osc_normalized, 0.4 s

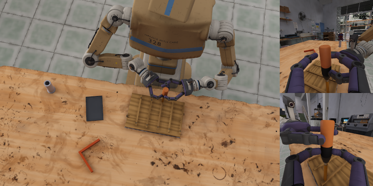R 360 36 153, 63 78 -5, 78 -63 -1, 23, tips 0 -20 130, 0 19 130. L 356 31 196, 36 -93 0, -93 -36 0, 46, tips 0 32 146, 0 -31 147. Base. Camera 995 -35 1742, -37 -4 -93, -16 99 2

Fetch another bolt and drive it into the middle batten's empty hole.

[0.000, 0.000, 0.000, 0.000, 0.000, 0.000, 0.87, 0.000, 0.000, 0.000, 0.000, 0.000, 0.000, 0.003, 0.024, -0.005, 0.000, 0.000, 0.000, 0.85, 0.000, -0.161, -0.050, 0.000, 0.224, -0.082, 0.000, 0.000, 0.000]
